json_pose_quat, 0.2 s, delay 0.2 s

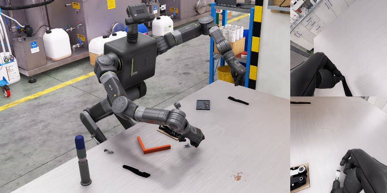R 624 -190 25, -40 17 -90, 65 75 -15, 25, tips 16 19 106, 16 75 108, 6 43 75, -10 40 66, -21 39 59. L 560 309 132, 0 0 -100, -100 0 0, 0, tips 7 -49 122, 18 -43 123, 6 -44 74, -10 -41 66, -21 -39 60. Base. Camera 1520 -1324 973, -65 62 -44, 71 70 -5
{"right": {"position": [0.624, -0.190, 0.025], "rotation": [0.224, -0.355, -0.908, -0.005], "gripper": 0.025, "thumb": [0.016, 0.019, 0.106], "index": [0.016, 0.075, 0.108], "middle": [0.006, 0.043, 0.075], "ring": [-0.010, 0.040, 0.066], "little": [-0.021, 0.039, 0.059]}, "left": {"position": [0.560, 0.309, 0.132], "rotation": [0.001, 0.708, -0.707, 0.000], "gripper": 0.000, "thumb": [0.007, -0.049, 0.122], "index": [0.018, -0.043, 0.123], "middle": [0.006, -0.044, 0.074], "ring": [-0.010, -0.041, 0.066], "little": [-0.021, -0.039, 0.060]}, "base": [0.000, 0.000, 0.000]}

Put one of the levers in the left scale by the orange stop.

{"right": {"position": [0.625, -0.190, 0.016], "rotation": [0.236, -0.300, -0.924, -0.007], "index": [0.016, 0.075, 0.107], "ring": [-0.010, 0.040, 0.067]}, "left": {"thumb": [0.015, -0.043, 0.124], "index": [0.017, -0.050, 0.125], "ring": [-0.010, -0.041, 0.065]}}
